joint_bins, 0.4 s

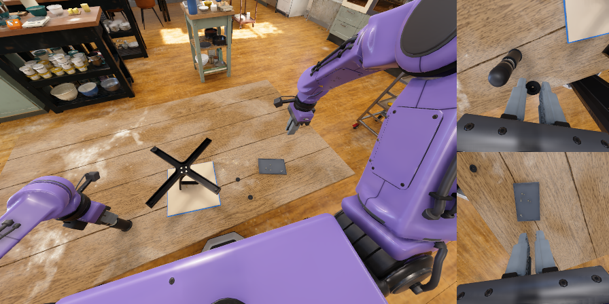R joints 154 6 -19 109 19 -52 91, 461 -380 282, 1 0 -100, 98 -17 1, 13. L joints 128 102 46 141 -64 -112 -129, 321 334 217, 0 1 -100, -46 -89 0, 23. Torso joints 807. Base. Camera 119 -19 751, 54 -15 -83, -27 -96 0

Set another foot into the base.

128 128 128 128 128 128 128 35 137 96 129 127 144 141 87 1 128 128 128 128
